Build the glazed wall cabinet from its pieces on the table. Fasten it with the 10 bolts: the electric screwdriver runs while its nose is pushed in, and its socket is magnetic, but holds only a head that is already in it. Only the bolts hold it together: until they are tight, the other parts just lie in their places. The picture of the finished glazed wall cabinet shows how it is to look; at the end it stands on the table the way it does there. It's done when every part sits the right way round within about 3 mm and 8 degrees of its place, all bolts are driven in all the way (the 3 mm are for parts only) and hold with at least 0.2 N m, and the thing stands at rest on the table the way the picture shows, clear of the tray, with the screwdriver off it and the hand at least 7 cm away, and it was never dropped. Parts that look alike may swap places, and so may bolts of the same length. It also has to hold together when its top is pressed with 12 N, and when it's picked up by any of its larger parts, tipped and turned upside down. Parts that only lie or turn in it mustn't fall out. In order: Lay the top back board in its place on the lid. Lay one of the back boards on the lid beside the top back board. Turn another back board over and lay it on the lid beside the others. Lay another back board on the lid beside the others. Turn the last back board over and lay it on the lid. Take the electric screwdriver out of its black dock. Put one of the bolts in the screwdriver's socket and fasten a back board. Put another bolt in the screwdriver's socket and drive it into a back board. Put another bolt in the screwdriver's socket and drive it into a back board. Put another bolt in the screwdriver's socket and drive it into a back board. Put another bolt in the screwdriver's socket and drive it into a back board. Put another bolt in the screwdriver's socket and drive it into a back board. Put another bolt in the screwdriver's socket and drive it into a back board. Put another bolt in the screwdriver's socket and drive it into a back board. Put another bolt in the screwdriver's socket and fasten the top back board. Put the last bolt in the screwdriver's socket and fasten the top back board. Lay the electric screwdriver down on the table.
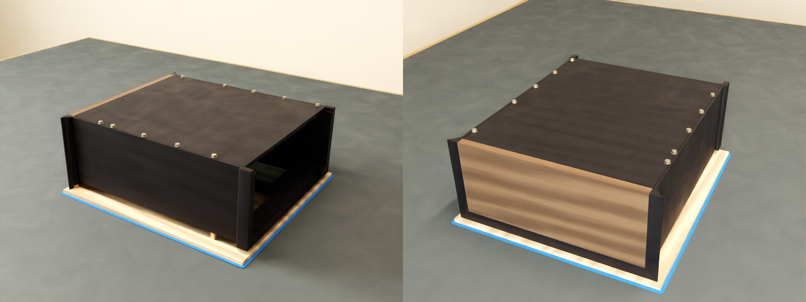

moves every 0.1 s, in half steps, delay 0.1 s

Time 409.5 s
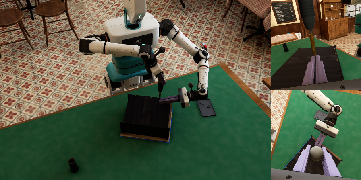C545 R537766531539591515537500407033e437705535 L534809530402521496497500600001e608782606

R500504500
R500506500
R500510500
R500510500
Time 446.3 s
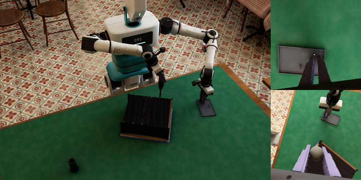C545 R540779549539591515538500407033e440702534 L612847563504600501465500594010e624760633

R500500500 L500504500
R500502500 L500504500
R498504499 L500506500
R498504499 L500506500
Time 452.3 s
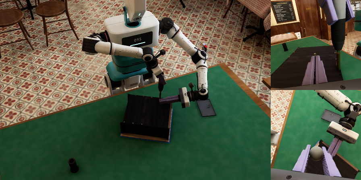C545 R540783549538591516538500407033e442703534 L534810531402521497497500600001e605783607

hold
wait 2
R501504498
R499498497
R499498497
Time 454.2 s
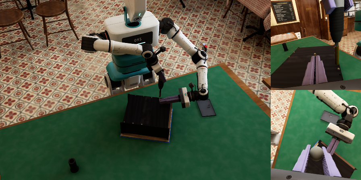C545 R540776548539591515537499407033e440701535 L534810531402521497497500600001e605783607

R497438446
R496440444
R497450453
R498468463
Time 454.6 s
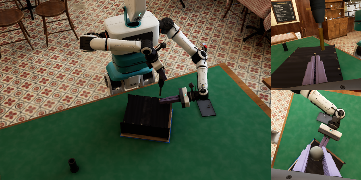C545 R539763537538591515538500407033e438701535 L534810531402521497497500600001e605783607

R500492477
R499508489
hold
R500502500
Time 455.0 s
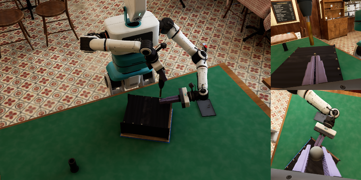C545 R538760531539591515538500407033e439701535 L534810531402521497497500600001e605783607

hold
hold
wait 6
R500500500
R499510504
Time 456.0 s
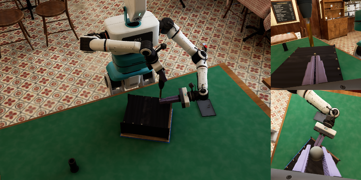C545 R538760531539591515537499407033e439701535 L534810531402521497497500600001e605783607

R498520506
R497520503
R498516499
R500512500
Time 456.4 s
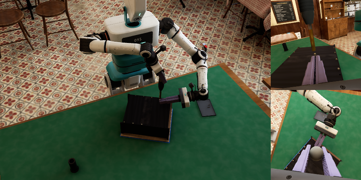C545 R538765532539591515537499407033e438702534 L534810531402521497497500600001e605783607

R500508500
R497504501
R497502501
R498502499
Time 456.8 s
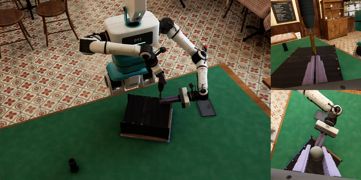C545 R538767532539591515537500407033e438703533 L534810531402521497497500600001e605783607

R498504499
R498506499
R499508502
R499510502
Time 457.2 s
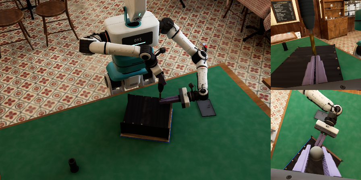C545 R538767532539591515537500407033e437704533 L534810531402522497497500600001e605783607

R499514502
R500514500 L501492498500500506500
R500514500 L499490497499500510500
L497490497499500516500
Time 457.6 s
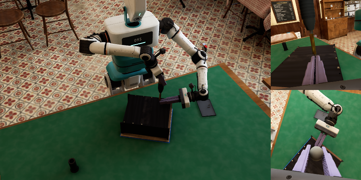C545 R538769532539591515537499407033e437704533 L535811531402520497497500600001e605783607

L496490499499500521500
L496494499499500521500
L498494499500498519500
L498494499500498513500
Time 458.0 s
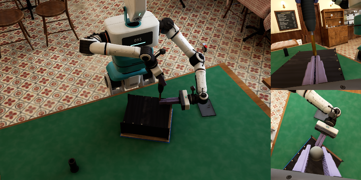C545 R538769532539591515537499407033e438704533 L534810531400508497497500600001e601787606

R497504501
R497498501
R499496502
hold
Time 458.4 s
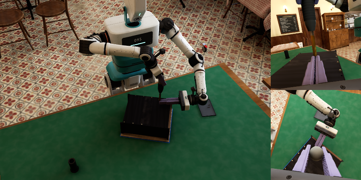C545 R538769532539591515538499407033e437704533 L534809531400504496496500600001e600788606

hold
R499502502
hold
hold
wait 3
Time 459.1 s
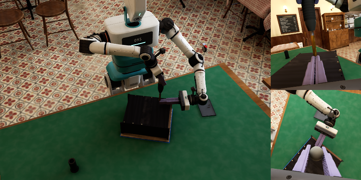C545 R538769532539591515538499407033e437704533 L534810531400504496496500600001e600788606

hold
hold
R499500502502500501500
hold
hold
hold
hold
hold
hold
L500498500
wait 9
L500500500500500500514
L500500500500500500511
hold
L500498500
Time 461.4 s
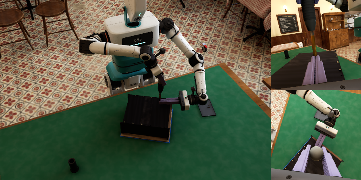C545 R538769532539591515538499407033e437704533 L534810531400505496496500600001e600788606

hold
hold
L502498501
L504498501
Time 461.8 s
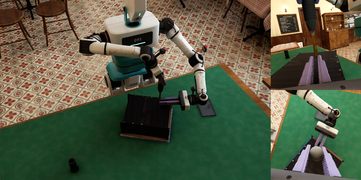C545 R538769532539591516538500407033e437704533 L534810531400505496496500600011e600788606

R498498499 L516498501
R498494499 L532498500
R498482499 L545500505502500494500
R499460496 L549504512506500483500e530470510
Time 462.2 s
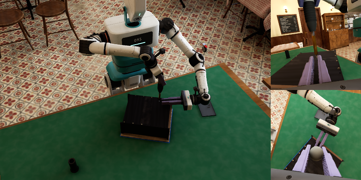C545 R537768532538591516537500407033e437704533 L539809531400505496496500600011e601787606

R494456487 L561506521508500471500
R491468478 L578510526512498460500
R486488461 L592512529514498454500
R480508440 L600510530512496451500
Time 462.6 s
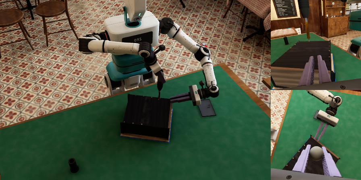C545 R536761528539591516538500407033e437702534 L554811535405530496494494600011e610779610

R474522428 L604512531513496449500
R469530424 L604512529513494449500
R470532420 L603512527513494449500
R475530418 L605512527511494449500
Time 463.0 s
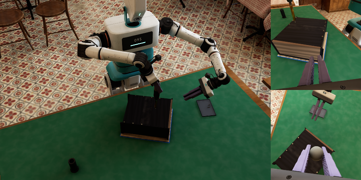C545 R530766512539591516538500407033e435708531 L578813542423564497486488598011e618766617

R477526425 L609512528510492451500
R479522438 L611510534509490450500
R483520456 L605514532509490450500e514464528
R489522475 L593524525507490454500
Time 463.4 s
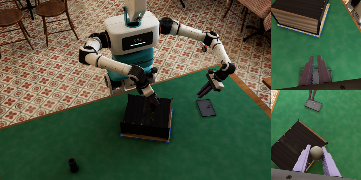C545 R525772497539591516538500407033e436715527 L602816549453588498474488596011e623757623

R495518490 L583544518505490455500
L576564513503490453500
R502498501 L565572514504490457500
L547570512503492465500
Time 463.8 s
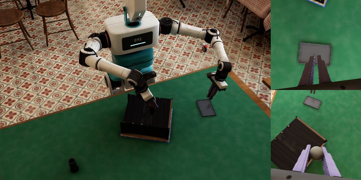C545 R524776494539591516538500407033e436717527 L620827553486599499463496593011e624754627

L529564508502494475500
L513556505
L503542505499500497500
L501518503
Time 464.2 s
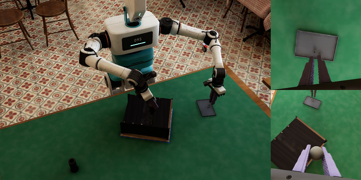C545 R524776494539591515537500407033e436717527 L626840554501600501460500592011e623758627

hold
hold
hold
hold
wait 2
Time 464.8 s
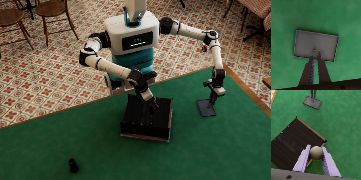C545 R524776495539591515538500407033e436717527 L626841554501600500460500592011e623759628

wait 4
R498500499 L496502499
R494508498 L487510495
R492514497 L480516491
R494512498 L479516488
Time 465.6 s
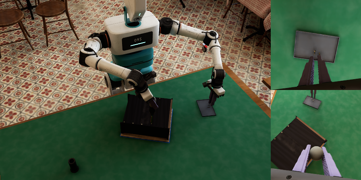C545 R524777494539591515538500407033e436718526 L625842554501600500460500592011e623759627

R498506499 L479516488
R500502500 L480516491
R500502500 L485512493
R498502499 L493510496
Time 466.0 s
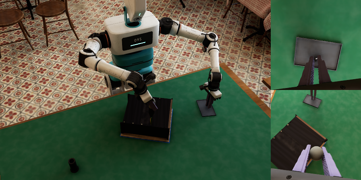C545 R523779494539591515538500407033e435718526 L620846551501600500460500592011e622761624

R498502499 L498508499
R500502500 L500506500
R499502502 L500504500
R499502502 L502506501
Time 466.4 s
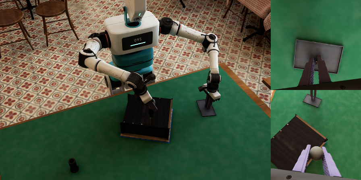C545 R523780494539591515537500407033e435719526 L619848551501600500460500592011e622762623

R500502500 L500508500
R500500500 L500506500
L499504502
hold
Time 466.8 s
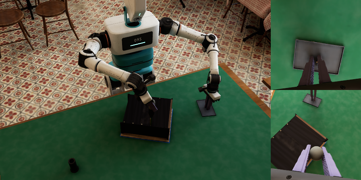C545 R523781494539591515538500407033e435719526 L619849551501600500460500592011e622762623

L499504502500500500488
hold
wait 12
R500500500 L500500500
R500504500 L499488497
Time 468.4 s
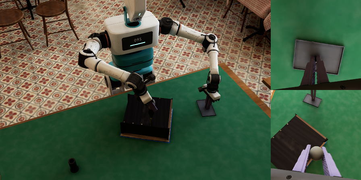C545 R523780494539591515538500407033e435719526 L619849551501600500460501592006e622762623

R498506499 L496480492
R496506501 L492486485
R497508501 L491502482
R498510499 L494516487
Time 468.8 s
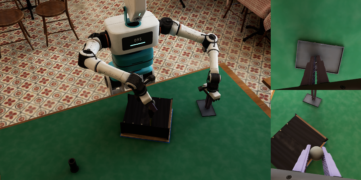C545 R523781494539591515537500407033e434720526 L618846549501600500460501592006e621762622

R499510497 L499520496
R501510498 L500512500
R502510501 L500504500500500500514
R501510503 L500504500500500500506
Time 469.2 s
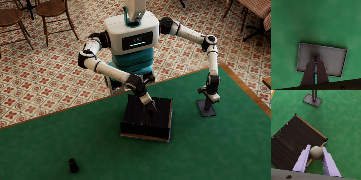C545 R523782494539591516537500407033e435720526 L617849548501600500460501592006e620763620

R499510502
R496510501
R495510496
R498510493
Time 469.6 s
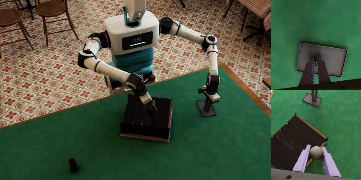C545 R523782494539591515537499407033e434720526 L617849548501600500460501592012e620763620

R502510494 L499498502
R504510499 L503486503
R501510503 L510474501500504500500
R497510501 L520474503501512498500
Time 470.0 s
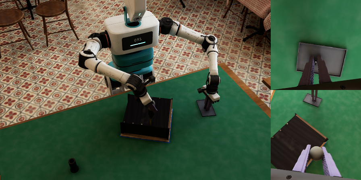C545 R523782494538591516538500407033e435720526 L618848548501600500460501592012e621762621

L527480507501516496503
R498512499 L530484510502516494500
L524486510503514497500
L513492505503508499500
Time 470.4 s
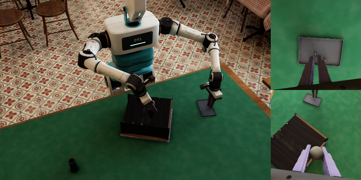C545 R523782494539591515538500407033e434720526 L623843549503600500470501595012e622760623

R501510498 L504498499500502500495
L500502500
R500510500
hold
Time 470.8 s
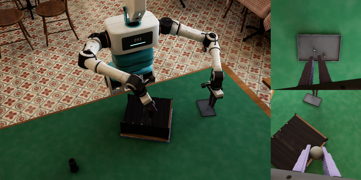C545 R523783494539591516537500407033e435720526 L625842550504600501473500596010e622759623

R500512500
hold
hold
hold
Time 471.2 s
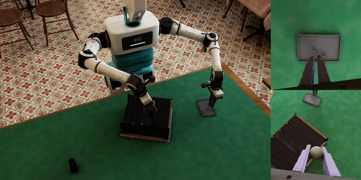C545 R523783494539591515537500407033e435720526 L625842550504600501473500596010e622759623

hold
hold
R498512499
hold
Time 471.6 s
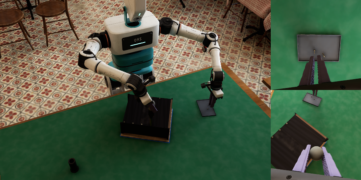C545 R523783494539591515537500407033e435720526 L625842550504600501473500596010e622759623

hold
hold
R500512500
hold
